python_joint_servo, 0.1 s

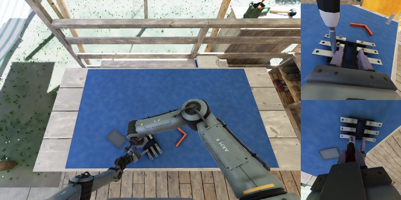R joints 64 -9 -122 83 -59 -22 -139, 264 70 213, 0 0 -100, -62 -78 1, 27. L joints 3 14 -94 33 42 35 -134, 222 46 59, 52 -78 -36, -83 -56 1, 45. Torso joints 718. Base. Head 0 68. Camera 217 0 1066, 37 0 -93, 0 -100 0
right.servo_j([1.116, -0.150, -2.131, 1.443, -1.034, -0.381, -2.421])
right.gripper.move(0.027)
left.servo_j([0.050, 0.237, -1.634, 0.579, 0.740, 0.616, -2.344])
left.gripper.move(0.045)
torso.move(0.718)
base.move(0.000, 0.000, 0.000)
head.move(0.000, 1.187)

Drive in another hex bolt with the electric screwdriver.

right.servo_j([1.109, -0.149, -2.139, 1.439, -1.024, -0.388, -2.425])
right.gripper.move(0.009)
left.servo_j([0.051, 0.238, -1.644, 0.581, 0.734, 0.595, -2.354])
torso.move(0.717)
